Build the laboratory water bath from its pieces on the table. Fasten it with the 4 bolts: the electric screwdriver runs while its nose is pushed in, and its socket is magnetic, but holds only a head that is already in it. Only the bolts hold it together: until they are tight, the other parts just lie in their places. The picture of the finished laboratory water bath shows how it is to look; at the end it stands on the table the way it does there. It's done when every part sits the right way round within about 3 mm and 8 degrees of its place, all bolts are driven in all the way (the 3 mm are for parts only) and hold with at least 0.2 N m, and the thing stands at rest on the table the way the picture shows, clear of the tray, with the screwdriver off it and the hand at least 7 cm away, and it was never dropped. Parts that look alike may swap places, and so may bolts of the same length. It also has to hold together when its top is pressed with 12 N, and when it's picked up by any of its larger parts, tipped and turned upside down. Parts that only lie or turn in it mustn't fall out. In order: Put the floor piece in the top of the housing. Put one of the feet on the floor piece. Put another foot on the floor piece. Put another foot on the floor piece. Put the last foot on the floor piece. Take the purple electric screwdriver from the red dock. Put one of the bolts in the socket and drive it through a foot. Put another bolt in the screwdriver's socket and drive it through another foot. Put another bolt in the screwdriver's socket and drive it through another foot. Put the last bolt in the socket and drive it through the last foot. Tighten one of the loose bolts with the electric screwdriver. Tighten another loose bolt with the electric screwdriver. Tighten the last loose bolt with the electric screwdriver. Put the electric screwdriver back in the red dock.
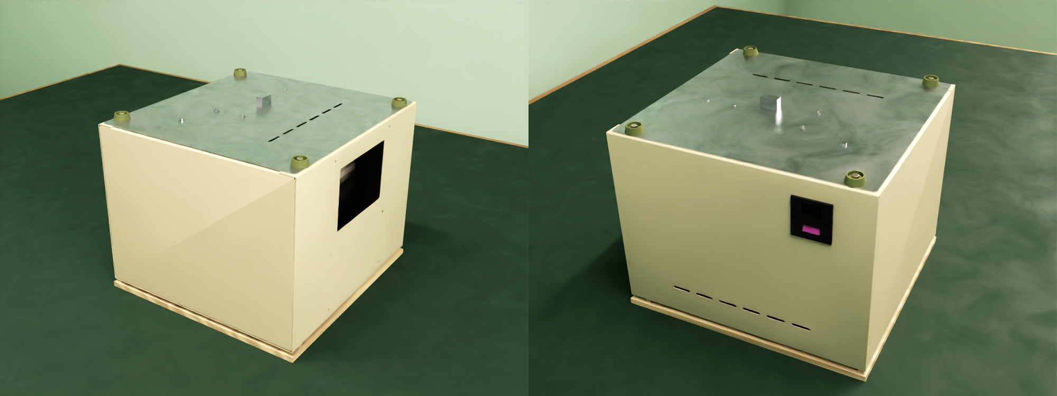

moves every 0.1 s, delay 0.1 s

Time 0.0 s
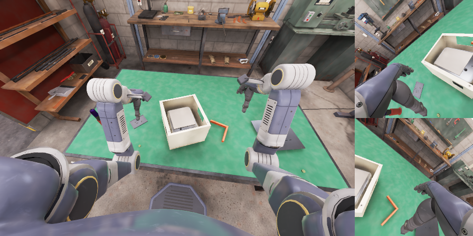C555 R571599347500600500513500599096t515488623i521606624m504606625r487607622l472604602e573612281 L454607342500600500487500401096t515512623i521394624m504394625r487393622l472396602e444624284

R500499499 L500499499
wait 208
R499501499 L499502499
R499506499e500507500 L499506499e500507500
R500513498e500514501 L500513499e500514501
R500519499e500520501 L500519499e500520502
R500524499e500525501 L500524499e500525501
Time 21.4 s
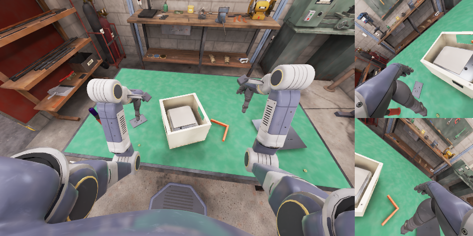C555 R577601347500600500512500599096t515488623i521606624m504606625r487607622l472604602e579614281 L459609342500600500488500401096t515512623i521394624m504394625r487393622l472396602e450625283

R500528499e500529501 L500528499e500529501
R500531499e501532502 L500531498e500533503
R499532499e502535504 L499533498e500536506
R499532498e503537507 L499532499e500538510
R500529499e504536510 L500530499e500539514
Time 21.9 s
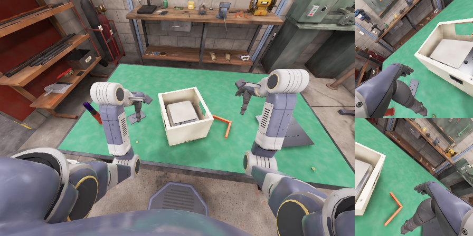C555 R573605346500600499513501599096t515488623i521606624m504606625r487607622l472604602e575615278 L456613342500600499487499401096t515512623i521394624m504394625r487393622l472396602e447626280

R500526499e505535513 L500527499e500538517
R500521498e506531514 L500522498e500535519
R500515498e506525515 L499516498e500530520
R500508499e506518514 L500509498e500522520
Re504510512 Le500513516
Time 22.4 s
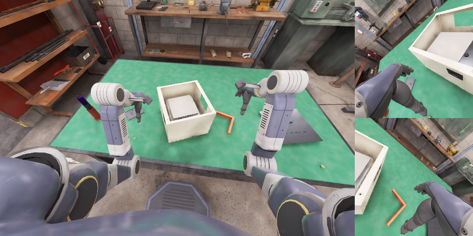C555 R576606348500600500512500599096t515488623i521606624m504606625r487607622l472604602e577618280 L458614343500600499488499401096t515512623i521394624m504394625r487393622l472396602e449628280

R499499499
hold
L499499499
hold
hold
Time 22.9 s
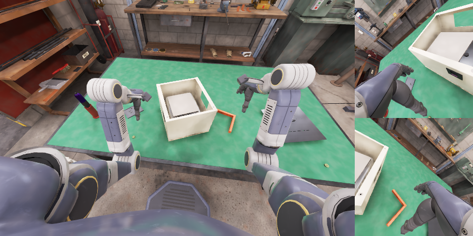C555 R574600347500600500513500599096t515488623i521606624m504606625r487607622l472604602e576614281 L457609342500600500487500401096t515512623i521394624m504394625r487393622l472396602e447626283

hold
hold
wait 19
Li498500500m500513500r500505501
Li496500500m500539491r500528499l501515506
Li495500500m501556468r501560478l505546502
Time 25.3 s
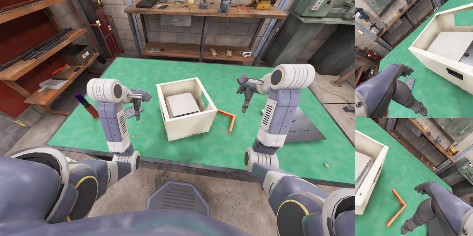C555 R574601347500600500513500599096t515488623i521606624m504606625r487607622l472604602e576615281 L457609342500600500487500401096t515512623i520394624m504402625r487397622l472396602e447626283

Lm502546454r502558452l507563477
Li498500500m502522460r504533448l506546454
Lr502507467l504518458
Ll500500480
Lr500500498l501500497
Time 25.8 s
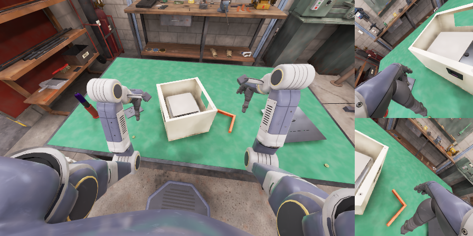C555 R574601347500600500513500599096t515488623i521606624m504606625r487607622l472604602e576615281 L457609342500600500487500401072t515512623i516395624m506456575r490460568l479462564e447626283

Lr500500499l501500498
hold
Rm500499500 Ll500499497
Ri498500500m500485500r500492501l500499501
Ri496500500m500453485r500462496l502480507
Ri495500500m501445465r502437471l505448498
Rm502459453r502447450l507438471
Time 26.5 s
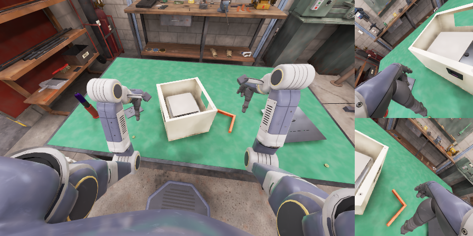C555 R574601347500600500513500599086t515488623i518605624m504572618r487580621l473592608e576615281 L457609342500600500487500401072t515512623i515394624m506456574r490460566l479461560e447626283

Ri498500500m502483465r502474452l505459452
Rr501496473l502487464
Rm501499495l500500483
Rr500500497
Rm500500499r500500499l500501497
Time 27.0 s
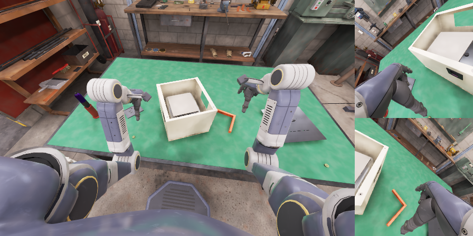C555 R574601347500600500513500599072t515488623i515605624m506544575r490540567l478538562e576615281 L457609342500600500487500401072t515512623i515394624m506456574r490460566l479461560e447626283

Rl501500498
Rl501501499
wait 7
R501497499t500508501i500492501 L500496501501501500500t500492502i500508502e487498504
R503494500500502500500t500512501i500489501 L500493502501502500500t500488501i500511501e464493508
R504492500500503500500t500512501i500487501 L498493501500503500500t500489501i500512501e461490509
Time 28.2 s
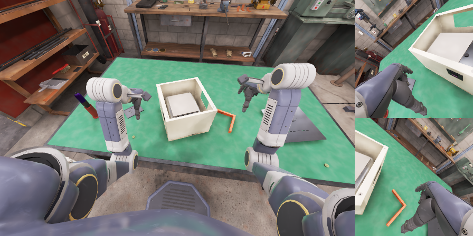C555 R575600347500600500513500599065t515492624i515600625m506544574r490540566l479539560e576614281 L457608343500600501486501401066t515508624i515399625m506456574r490460566l479461560e445626284

R507493501500504500500t500510497i499487491 L495496503499505500500t500491499i500512494e473492506
R520499503500509500500t500511491i500486485 L493502512500509499500t500491493i500513487e482495502
R533507505500514500500t501513483i501489484 L491509518500514499500t500488486i501512483
R540515506501517500500t501510486i502490491 L489517518500517500500t501489484i501510488
R543519505501517499500t501511491i501496497 L487522513500518500500t501489488i501510495
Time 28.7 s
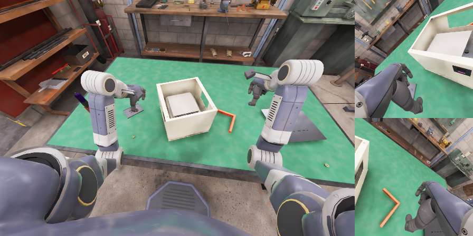C555 R586600349500600500530500595033t517513612i516578609m506544574r490540566l479539560e579612282 L454609349500600500469500405035t516489615i516422610m506456574r490460566l479461560e431622286

R544520504500517499500t499504497i500497499 L486524504501518500500t501488494i501510499
R545519503500518500500t500503498i500497499 L486523495501518500500t501490498i501505500
R546518502501518500500t500500499i500498499 L486523487501518500500t500497500i500503500
R546518500501517499500t500503499i500496499m500500498r500500498l500500498 L487523481500519500500
R547517498500518499500t500505499i501495498m500500497r500500497l500500497 L487523476500519500500t500501500
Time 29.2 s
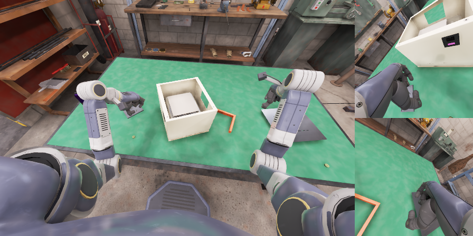C555 R610611351500600500559500580024t517519606i517572607m506544574r490540566l479539560e581615278 L446622348500600500438500421017t517476607i517432608m506456574r490460566l479461560e430626278

R546516498500518500500t500506499i501494498m500500497r500500497 L487523473500518500500t500497500
R546516498500517499500t501505499m500500497r500500497l501500497 L487525471500518500500t500499499i500503499m500500499
R546516498501517499500t500499501i499504502m500500503r500500502l500500502 L488526472500518500500t500497498i501505498m500500497r500500498l500500498
R546514498501518499500r500500502l500500502e512491501 L489526475500516500500t500501500i500499500m500500499r500500499l500501500
R546514499500518499500t500497501i499504502 L491525479499514500500t501499501i500498501m500500501r500500501l500500501
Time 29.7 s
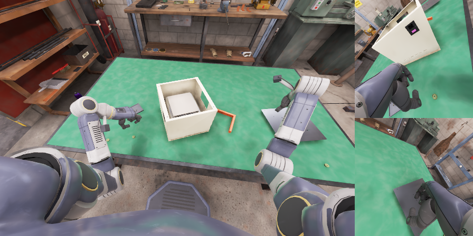C555 R636620350500600500582500557017t517525606i517569607m506544572r490540564l479539558e585613277 L439636333500600501415501447014t517474606i518435607m506456572r490460565l479461559e433630266

R547514500500518499500r500500502l500500501 L494526483499511500500l500500501
R546515501501517499500r500500501 L496526488500508500500t500499500r500500501
R546515500501517499500 L497521493500505500500
R544515499501517499500 L499514497500503501500
R538516499501515499500 L500506499
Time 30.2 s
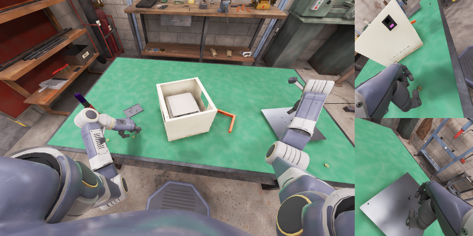C555 R661630350500600500596500527020t517523606i517572608m506544575r490540566l478539559e593604281 L437650327501600500408501461015t517474606i518433608m506456574r490460566l478461560e438632259

R530518499500513499500 L500501500500500500500
R522521498500510499500
R514521499501507499500
R506517499
R501512499500502500500
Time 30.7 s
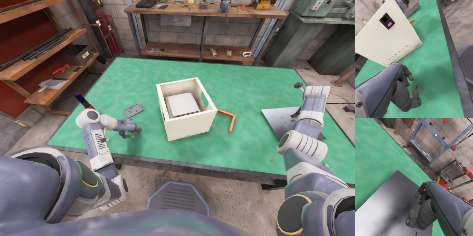C555 R675641350500600500600500508020t517523606i517572608m506544575r490540566l478539559e598593286 L437650327500600500408501461014t517474606i518433608m506456574r490460566l478461560e438632258

R499506499500501500500
R499500500 L499500499
hold
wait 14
R499501499
R499503499
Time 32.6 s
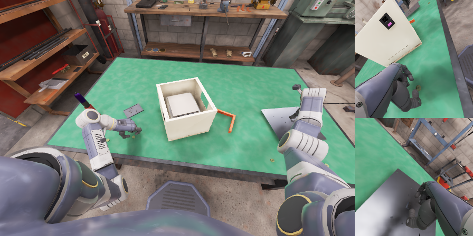C555 R675643350500600500600500507020t517523606i517572608m506544575r490540566l478539559e598592286 L437650327500600500408500461014t517474606i518433608m506456574r490460566l478461560e438632258

R499504499
R499504498
R499505498
R499505499
R499504499
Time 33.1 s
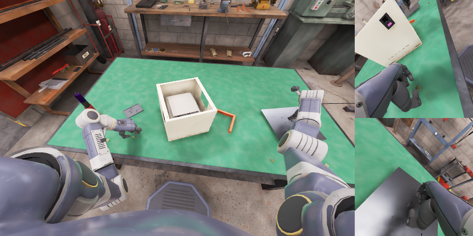C555 R675646350500600500600500507020t517523606i517572608m506544575r490540566l478539559e598593286 L437650327500600500408500461014t517474606i518433608m506456574r490460566l478461560e438632258

R499503499
R499504498
R499504499
R498504499
R498504499
